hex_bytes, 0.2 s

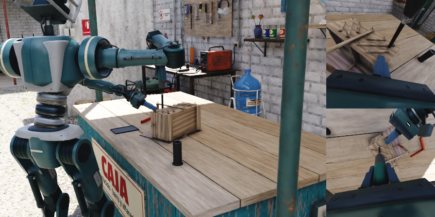R -14 260 1703, 13 97 18, -57 -8 82, 32. L -61 431 1747, 86 47 -19, -22 1 -98, 0. Base. Camera 599, -1 24 97, 100 3 0

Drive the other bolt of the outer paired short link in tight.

82E7BF82C7AA7B180EFFF800800800800800800FFF800800800
